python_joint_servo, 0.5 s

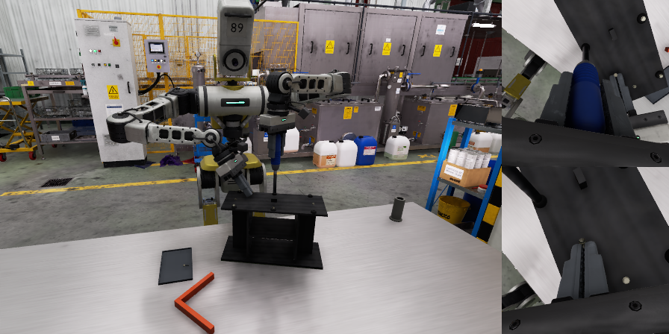R joints 77 39 -91 115 63 -52 -156, 437 -16 205, 32 50 -81, 85 -53 0, 2. L joints 106 25 -94 93 105 -92 97, 441 70 334, -1 0 -100, 49 -87 0, 29. Torso joints 460. Base. Camera 1197 -186 570, -92 21 -34, 22 97 1
right.servo_j([1.343, 0.684, -1.592, 2.012, 1.096, -0.902, -2.727])
right.gripper.move(0.002)
left.servo_j([1.846, 0.437, -1.642, 1.624, 1.835, -1.600, 1.697])
left.gripper.move(0.029)
torso.move(0.460)
base.move(0.000, 0.000, 0.000)

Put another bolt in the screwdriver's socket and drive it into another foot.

right.servo_j([1.340, 0.680, -1.595, 2.005, 1.095, -0.902, -2.727])
right.gripper.move(0.000)
left.servo_j([1.865, 0.429, -1.621, 1.594, 1.863, -1.633, 1.684])
left.gripper.move(0.000)
